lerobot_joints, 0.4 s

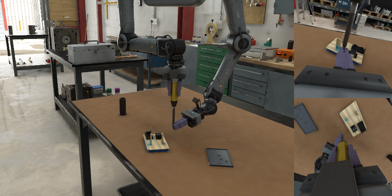R joints 0 2 -61 98 9 -96 46, 236 82 248, -1 0 -100, 11 -99 0, 32. L joints -13 19 -59 51 28 41 -156, 225 91 80, 74 -62 -28, -64 -77 0, 2. Torso joints 706. Base. Camera 1417 395 594, -89 -34 -29, -36 93 1
{"right_j1.pos": -0.3, "right_j2.pos": 1.8, "right_j3.pos": -61.2, "right_j4.pos": 97.9, "right_j5.pos": 9.2, "right_j6.pos": -96.1, "right_j7.pos": 46.5, "right_grip.pos": 34, "left_j1.pos": -13.0, "left_j2.pos": 18.9, "left_j3.pos": -59.4, "left_j4.pos": 51.4, "left_j5.pos": 28.2, "left_j6.pos": 41.1, "left_j7.pos": -156.4, "left_grip.pos": 2, "t1.pos": 705.5, "forward.pos": 0.0, "left.pos": 0.0, "turn_left.pos": 0.0}

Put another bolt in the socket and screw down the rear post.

{"right_j1.pos": 0.5, "right_j2.pos": 1.8, "right_j3.pos": -63.2, "right_j4.pos": 97.4, "right_j5.pos": 16.3, "right_j6.pos": -96.1, "right_j7.pos": 57.3, "right_grip.pos": 0, "left_j1.pos": -13.0, "left_j2.pos": 18.9, "left_j3.pos": -59.3, "left_j4.pos": 51.3, "left_j5.pos": 28.2, "left_j6.pos": 41.3, "left_j7.pos": -156.4, "left_grip.pos": 0, "t1.pos": 705.6, "forward.pos": -0.1, "left.pos": 0.1, "turn_left.pos": 0.0}
